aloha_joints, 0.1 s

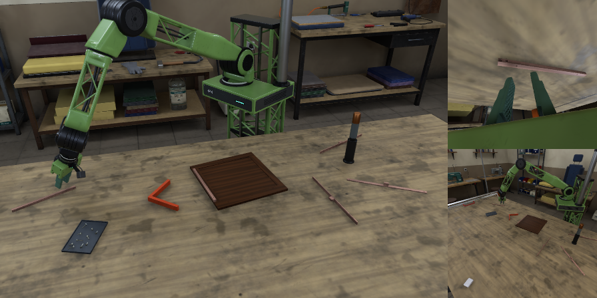R joints -3 60 88 -52 30 114, 1010 -38 34, 21 -38 -90, 90 43 3, 32. Torso joints 700. Base. Camera 1410 1247 874, -61 -61 -50, -70 71 -1
[-0.060, 1.054, 1.540, -0.908, 0.522, 1.992, 0.30, 0.700, 0.000, 0.000, 0.000]

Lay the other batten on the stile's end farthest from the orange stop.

[-0.044, 1.077, 1.508, -1.044, 0.508, 1.971, 0.33, 0.700, 0.000, 0.000, 0.000]
